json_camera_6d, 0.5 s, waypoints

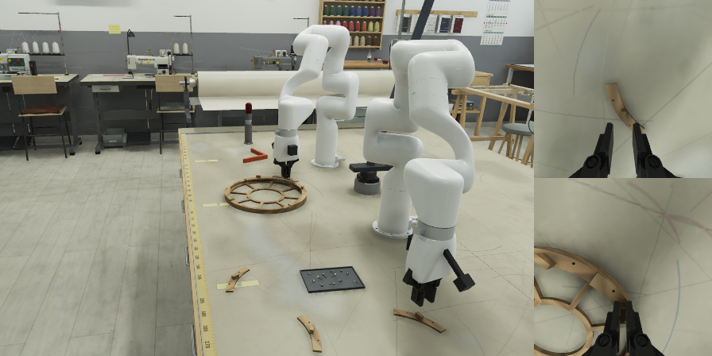R 76 -28 1732, -2 93 36, 89 -14 43, 7. L 348 253 959, -2 93 36, -90 13 -41, 25. Camera 645, 2 -93 -35
{"right": {"position": [0.076, -0.028, 1.732], "rotation": [-0.450, -0.326, 0.831, 0.893, -0.143, 0.428], "gripper": 0.007}, "left": {"position": [0.348, 0.253, 0.959], "rotation": [0.426, 0.332, -0.841, -0.904, 0.135, -0.405], "gripper": 0.025}}

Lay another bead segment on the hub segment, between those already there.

{"right": {"position": [0.075, -0.022, 1.733], "rotation": [-0.460, -0.320, 0.828, 0.888, -0.144, 0.437], "gripper": 0.000}, "left": {"position": [0.348, 0.253, 0.959], "rotation": [0.427, 0.332, -0.841, -0.904, 0.135, -0.405], "gripper": 0.024}}
